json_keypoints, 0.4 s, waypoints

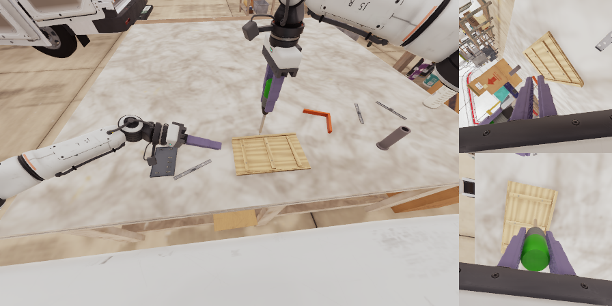R 532 -169 252, 0 1 -100, 100 4 0, 38. L 470 2 132, -1 -91 -42, 49 36 -79, 9. Base. Camera 141 -8 562, 56 -6 -82, -11 -99 0
{"right": {"points": [531.7, -170.6, 371.6, 503.0, -170.2, 251.6, 560.9, -167.9, 251.7]}, "left": {"points": [471.5, 110.8, 182.8, 477.5, 7.4, 120.5, 463.1, -3.3, 143.8]}, "base": [0.0, 0.0, 0.000]}

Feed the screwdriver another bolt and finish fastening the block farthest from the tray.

{"right": {"points": [538.9, -238.3, 352.0, 515.0, -238.0, 232.0, 562.8, -236.2, 232.0]}, "left": {"points": [476.4, 131.2, 187.9, 465.3, 50.3, 98.8, 468.1, 30.8, 121.1]}}
